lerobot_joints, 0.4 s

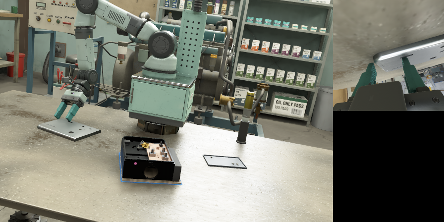R joints 87 63 1 126 113 47 -4, 182 -383 28, 70 -13 -70, 28 95 11, 54. Camera 1536 284 501, -95 -16 -26, -20 97 14
{"j1.pos": 86.7, "j2.pos": 63.4, "j3.pos": 1.2, "j4.pos": 126.2, "j5.pos": 113.1, "j6.pos": 47.4, "j7.pos": -4.2, "grip.pos": 58}

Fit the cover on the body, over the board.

{"j1.pos": 86.6, "j2.pos": 64.0, "j3.pos": 1.2, "j4.pos": 125.8, "j5.pos": 113.4, "j6.pos": 47.5, "j7.pos": -4.4, "grip.pos": 58}
